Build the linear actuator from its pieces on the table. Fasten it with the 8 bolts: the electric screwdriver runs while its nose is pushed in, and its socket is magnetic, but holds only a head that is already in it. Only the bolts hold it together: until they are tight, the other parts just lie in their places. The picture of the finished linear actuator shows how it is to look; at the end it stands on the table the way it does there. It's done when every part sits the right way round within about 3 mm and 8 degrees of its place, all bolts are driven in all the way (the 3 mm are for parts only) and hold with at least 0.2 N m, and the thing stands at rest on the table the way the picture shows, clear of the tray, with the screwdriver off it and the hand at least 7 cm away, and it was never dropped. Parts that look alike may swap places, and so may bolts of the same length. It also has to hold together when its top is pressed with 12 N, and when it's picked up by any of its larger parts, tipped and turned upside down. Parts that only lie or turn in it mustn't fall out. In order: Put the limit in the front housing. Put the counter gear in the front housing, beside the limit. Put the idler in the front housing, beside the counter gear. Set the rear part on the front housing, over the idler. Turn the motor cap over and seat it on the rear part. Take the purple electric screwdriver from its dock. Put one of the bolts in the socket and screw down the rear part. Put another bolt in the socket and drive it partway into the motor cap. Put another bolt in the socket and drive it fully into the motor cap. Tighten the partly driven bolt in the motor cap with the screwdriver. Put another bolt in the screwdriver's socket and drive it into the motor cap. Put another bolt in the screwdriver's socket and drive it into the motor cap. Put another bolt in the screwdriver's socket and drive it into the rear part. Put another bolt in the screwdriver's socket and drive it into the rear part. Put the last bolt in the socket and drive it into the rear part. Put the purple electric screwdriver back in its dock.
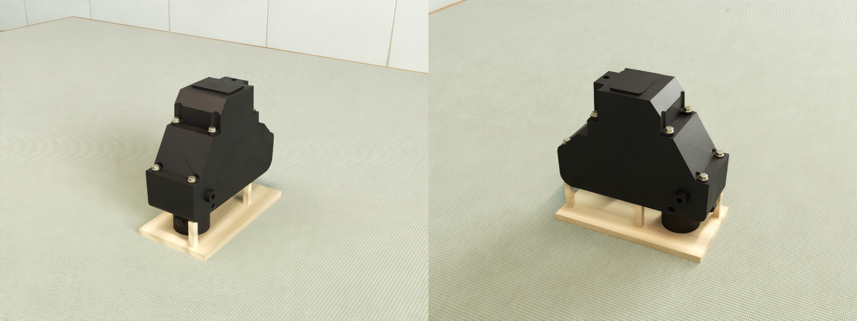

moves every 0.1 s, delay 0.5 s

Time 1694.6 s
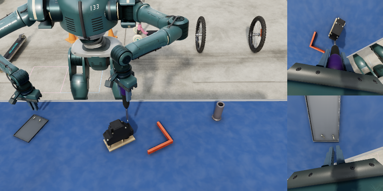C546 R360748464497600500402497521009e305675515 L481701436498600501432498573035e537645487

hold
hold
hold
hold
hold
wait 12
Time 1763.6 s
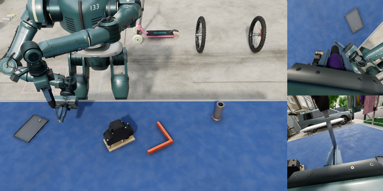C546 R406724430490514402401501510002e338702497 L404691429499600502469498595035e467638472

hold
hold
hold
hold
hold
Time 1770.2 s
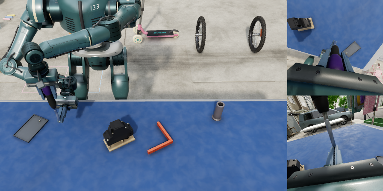C546 R406724430490514401401501510002e338702497 L408692429498600498400498492035e468637473

hold
hold
hold
hold
hold
hold
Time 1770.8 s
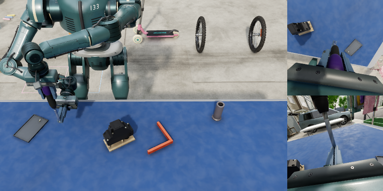C546 R406724430490514402401501510002e338702497 L407692429498600499400498501035e468637472

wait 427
R500500500500500500515
R500500500500500500508
hold
hold
hold
R500500501 L500498500
R501501503 L500496499
R500501509 L502491499500501500500
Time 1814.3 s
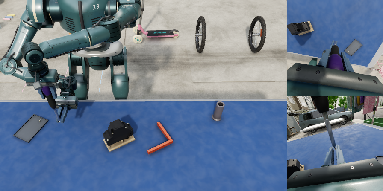C546 R406724430490514402401501510009e338702497 L407692429498600499400498501035e468637473

R499501517501500500500 L506486499500503500500
R495503520505500500500 L518488498500507500500
R491506517510499501500 L531495497500512500500
R487508513514498501500 L540502495500515500500
R485509510516498501500 L541505495501517500500
R484510509517498501500 L541506495501518500500
R483512509517498500500 L541505495500518500500
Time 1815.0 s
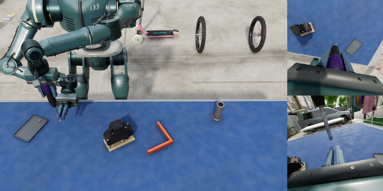C546 R405724435490516402401501510009e337703499 L409688429498600499400498505035e468635473

R483511509517498500500 L542504495500517500500
R483510510517498501500 L543503495500517500500e535500505
R484509511518498501500e484482501 L542504494500517500500
R484509511518498501500 L539506493500516500500
R483509511517498501500 L530511495500512499500
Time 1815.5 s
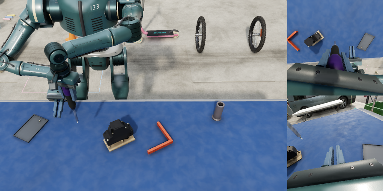C546 R398729440493542410400497506009e328698502 L430690425498600500406498535035e488636470

R483509512517498501500 L518515497500507499500
R483509512518498501500 L507513499
R483509512518498501500 L501507499
R482508512518499500500 L500502500500500500500
R482507513517499500500 L500500500
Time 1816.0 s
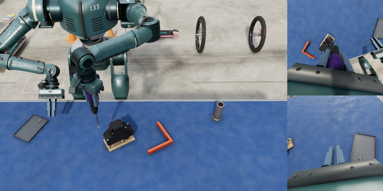C546 R390735445496567426400495501009e318689504 L450693422497600500420498560035e507637473

R482507513517498501500 L500499500
R482507512518498501500
R482507512518498501500
R482508513518498501500
R484507512516498501500
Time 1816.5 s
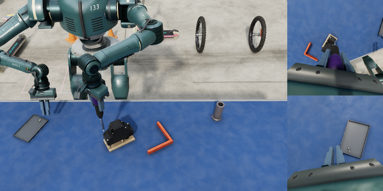C546 R381741450497587452400494496009e312681507 L455699421498600501424498565035e510640473

R486506509514498500500
R490504506510499500500
R495502504505500500500
R498500502502500501500
hold
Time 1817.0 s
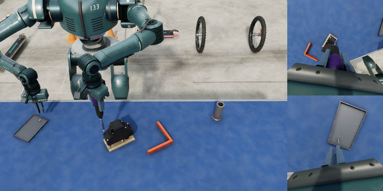C546 R371746457497598483401495490009e309676509 L455699421498600501424498565035e510640473

R500500500500500500500
hold
hold
hold
hold
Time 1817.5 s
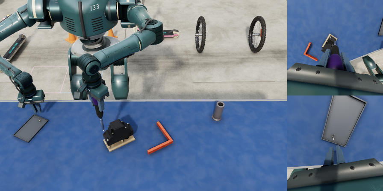C546 R366748460497600498401496488009e309676509 L455699421498600501424498565035e510640473

hold
hold
hold
hold
hold
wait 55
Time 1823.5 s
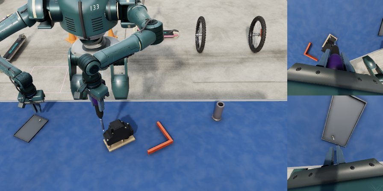C546 R367748460497600498401497488009e309676509 L455699421498600501424498565035e510640473

hold
hold
hold
hold
hold
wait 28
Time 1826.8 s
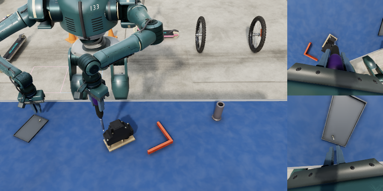C546 R367748460497600498401497488009e309676509 L455699421498600501424498565035e510640473

hold
hold
hold
hold
hold
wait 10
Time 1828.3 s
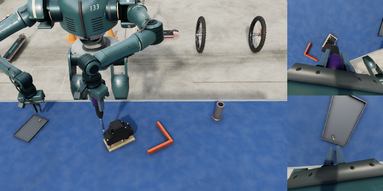C546 R367748460497600498401497488009e309676509 L455699421498600501424498565035e510640473

hold
hold
hold
hold
hold
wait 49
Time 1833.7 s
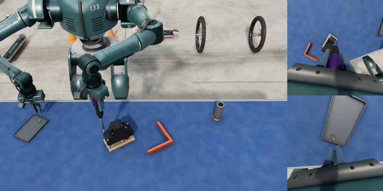C546 R367748460497600498401497488009e309676509 L455699421498600501424498565035e510640473

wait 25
L500499501
L499500501
L499501501
L499502501
L499504501
L500505501
L500504501
L500504500
L499504500
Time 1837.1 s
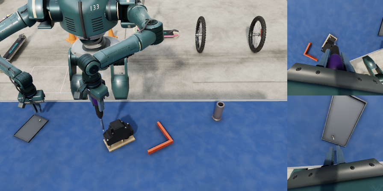C546 R367748460497600498401497488009e309676509 L455699421498600501424498565035e510640473

L499504501
L500503501
L501502501
L500501501
L500501500
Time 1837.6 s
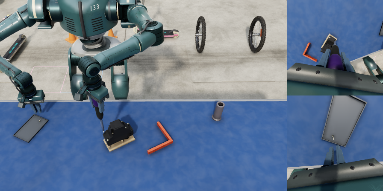C546 R367748460497600498401497488009e309676509 L455702421498600501424498565035e510642473

L500502500
L500502500
L501501500
L501502500
L500504500
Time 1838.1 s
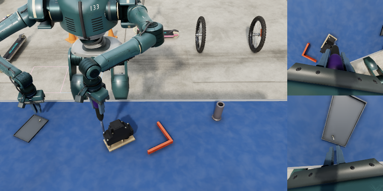C546 R367748460497600498401497488009e309676509 L455704421498600501424498565035e510643473

L500499500
hold
hold
hold
hold
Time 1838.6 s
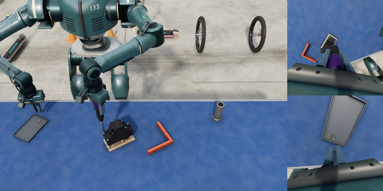C546 R366748460497600498401497488009e309676509 L455705421498600501424498565035e511643473

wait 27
L500500500
L500500498
L501500497
hold
L500500500
L499501501
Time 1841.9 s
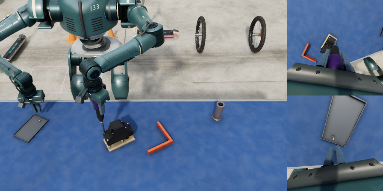C546 R367748460497600498401497488009e309676509 L455705421498600501424498565035e511643473

hold
L499502501
L499503501
L500499500500500500500
hold
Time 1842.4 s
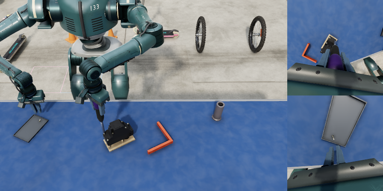C546 R367748460497600498401497488009e309676509 L455705421498600501424498565035e510643472

hold
hold
hold
hold
hold
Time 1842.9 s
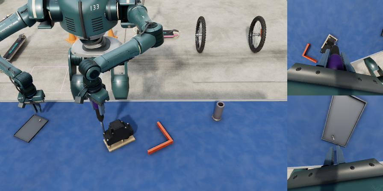C546 R367748460497600498401497488009e309676509 L455705421499600500424499565035e510643472

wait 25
L500500501501500501500
hold
L500500501500500500500
L501500502
L500500501
L500500499
L499501499
L499501499
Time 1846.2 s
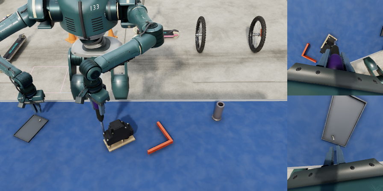C546 R367748460497600498401497488009e309676509 L455705421498600501424498565035e510643472

L499502500
L500503500
L501504500
L500499500
hold
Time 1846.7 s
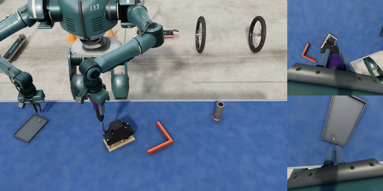C546 R367748460497600498401497488009e309676509 L455705421498600501424498565035e510643472

hold
hold
hold
hold
hold
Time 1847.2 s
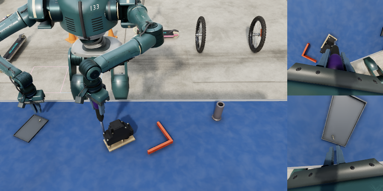C546 R367748460497600498401497488009e309676509 L455705421498600501424498565035e510643472

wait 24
L501500499
L502500499
L503499499
hold
L500499501
hold
L499499500
hold
L498499499
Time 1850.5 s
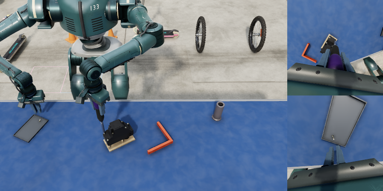C546 R367748460497600498401497488009e309676509 L455705421498600501424498565035e511643473

L499498499
hold
L501498500
L502498500
L502499501
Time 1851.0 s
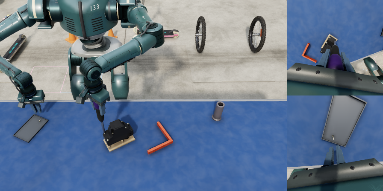C546 R367748460497600498401497488009e309676509 L455705421498600501424498565035e511643473

hold
L499499502
hold
hold
L500500500
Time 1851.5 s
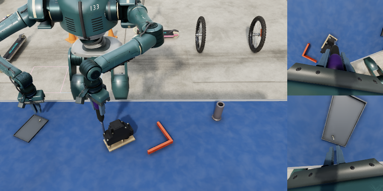C546 R367748460497600498401497488009e309676509 L455705421498600501424498565035e510643473

L499501500
L499501500
L500503500
L500504500
L500499500
hold
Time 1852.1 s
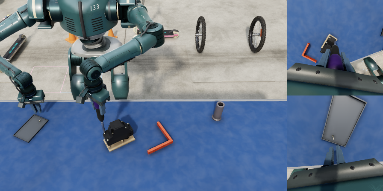C546 R367748460497600498401497488009e309676509 L455705421498600501424498565035e511643473

hold
hold
hold
hold
hold
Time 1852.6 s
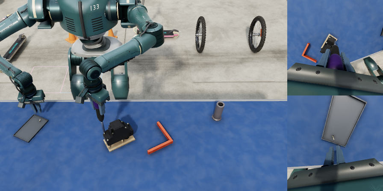C546 R367748460497600498401497488009e309676509 L455705421498600501424498565035e511643473

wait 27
L500500500
L500501499
L501501498
L502500498
L502499500
hold
L500499501
L500499502
L499499501
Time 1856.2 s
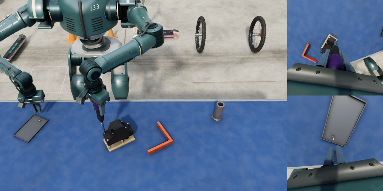C546 R367748460497600498401497488009e309676509 L455706421498600501424498565035e510644472

hold
L498499499
hold
L499499499
L500499499
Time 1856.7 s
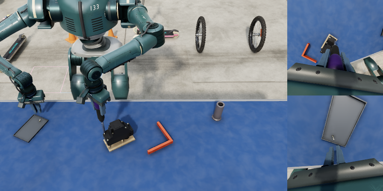C546 R367748460497600498401497488009e309676509 L456706421498600501424498565035e511644473

L501499499
hold
hold
L500499501
hold
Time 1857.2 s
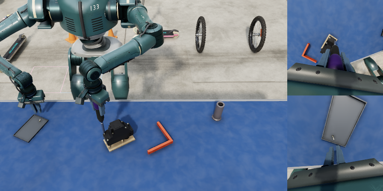C546 R367748460497600498401497488009e309676509 L455706421498600501424498565035e510644472

hold
L500500500
L500501500
L500502500
L500502500
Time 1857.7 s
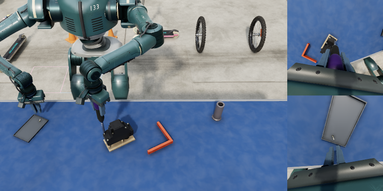C546 R367748460497600498401497488009e309676509 L455706421498600501424498565035e510644472

L500503500
L500502500
L500502500
L500504500
L500499500
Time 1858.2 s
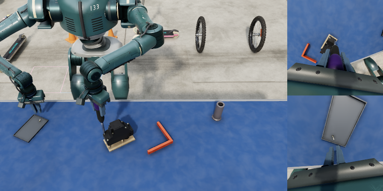C546 R367748460497600498401497488009e309676509 L455707421498600501424498565035e511644472

hold
hold
hold
hold
hold
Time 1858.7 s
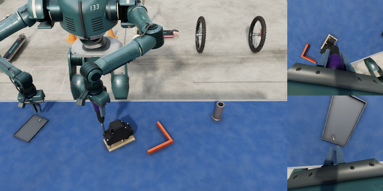C546 R367748460497600498401497488009e309676509 L455707421498600501424498565035e510645472

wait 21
L500502500
L500504500
L500505500
hold
hold
hold
hold
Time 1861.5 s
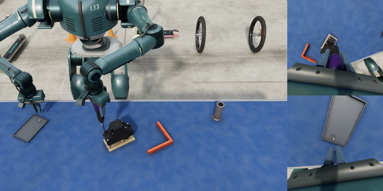C546 R367748460497600498401497488009e309676509 L455707421498600501424498565035e511645472

L500505499
L500506499
hold
L500505500
L501506500
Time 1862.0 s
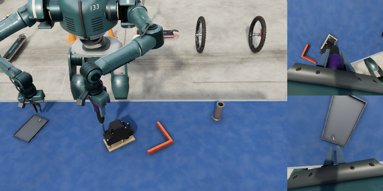C546 R367748460497600498401497488009e309676509 L455708421498600501424498565035e510645472

hold
hold
L500506499
hold
L500506500
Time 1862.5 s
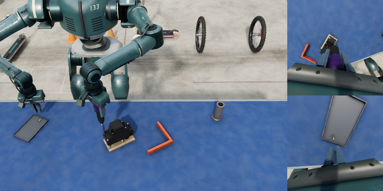C546 R367748460497600498401497488009e309676509 L455708421498600501424498565035e510645472

hold
hold
L501507499
hold
hold
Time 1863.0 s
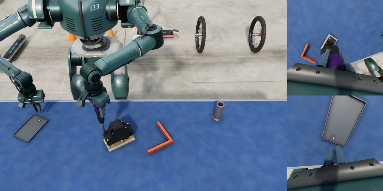C546 R367748460497600498401497488009e309676509 L455708421498600501424498565035e510645472

hold
hold
L500506500
hold
L500507500
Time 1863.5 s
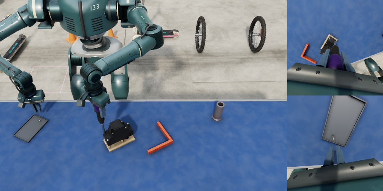C546 R366748460497600498401497488009e309676509 L455709421498600501424498565035e510645472

hold
hold
hold
hold
hold
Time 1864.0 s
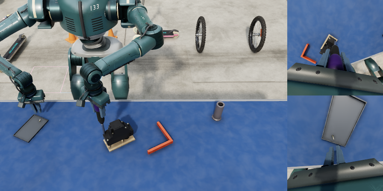C546 R367748460497600498401497488009e309676509 L455709421498600501424498565035e510646472

hold
hold
hold
L501507499
hold
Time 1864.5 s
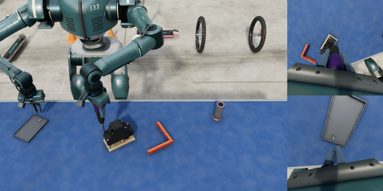C546 R367748460497600498401497488009e309676509 L455709421498600501424498565035e510646472

hold
hold
hold
hold
hold
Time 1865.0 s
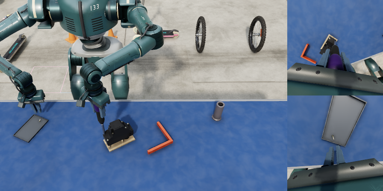C546 R367748460497600498401497488009e309676509 L455709421498600501424498565035e510646472

L500507500
hold
hold
hold
hold
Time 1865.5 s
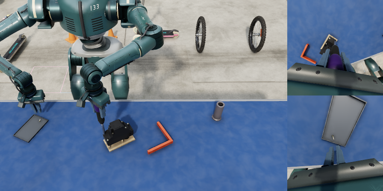C546 R367748460497600498401497488009e309676509 L455709421498600501424498565035e510646472

hold
hold
hold
L501507500
hold
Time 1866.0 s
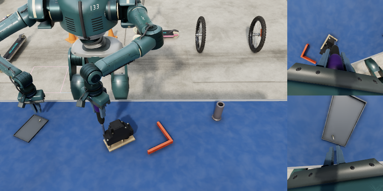C546 R367748460497600498401497488009e309676509 L455709421498600501424498565035e510646472

hold
R500502497
R501504494
R502508489
R503511485
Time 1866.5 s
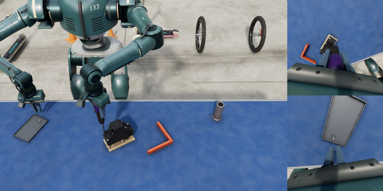C546 R367748460497600498401497488009e309676509 L455709421498600501424498565035e510646472

R503512485500501500500
R502511488
R501509493
R501507497
R500505499
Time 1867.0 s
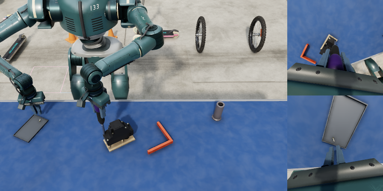C546 R367750457497600498401497488009e310677507 L455709421498600501424498565035e510646472

R500504500
hold
hold
R500500500500500500497
hold
